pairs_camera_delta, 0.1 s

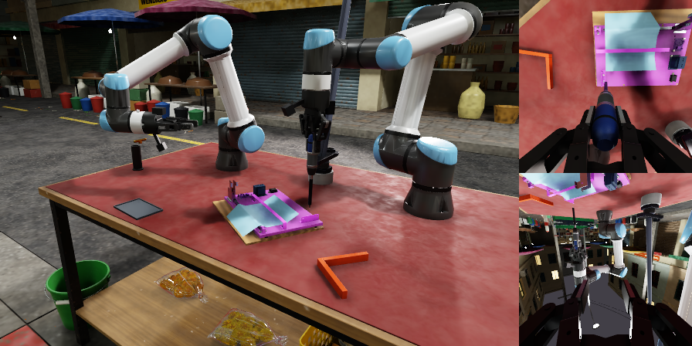R -236 -160 1188, 99 6 -10, 11 -31 94, 48. L 150 -81 996, -1 95 30, -38 -28 88, 29. Camera 482, 0 -95 -31

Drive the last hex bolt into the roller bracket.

R: position x=+16 y=-10 z=+6 rotation rx=-0.2 ry=+0.1 rz=-1.5 | L: position x=+11 y=+14 z=+4 rotation rx=+0.0 ry=-0.5 rz=-0.2 grip=-29
